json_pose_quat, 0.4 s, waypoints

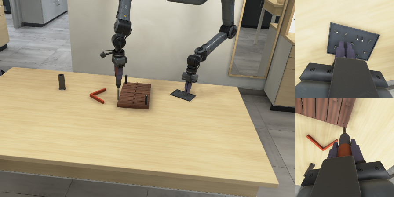R 610 -200 207, -1 0 -100, 69 72 0, 34. L 278 147 41, 21 -3 -98, -15 -99 0, 8. Base. Camera 1960 490 893, -82 -30 -48, -38 93 6
{"right": {"position": [0.610, -0.200, 0.207], "rotation": [0.004, -0.372, -0.928, 0.000], "gripper": 0.034}, "left": {"position": [0.278, 0.147, 0.041], "rotation": [0.005, 0.992, -0.074, 0.106], "gripper": 0.008}, "base": [0.000, 0.000, 0.000]}

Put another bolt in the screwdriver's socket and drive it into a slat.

{"right": {"position": [0.611, -0.202, 0.198], "rotation": [0.003, -0.373, -0.928, 0.000], "gripper": 0.000}, "left": {"gripper": 0.018}}
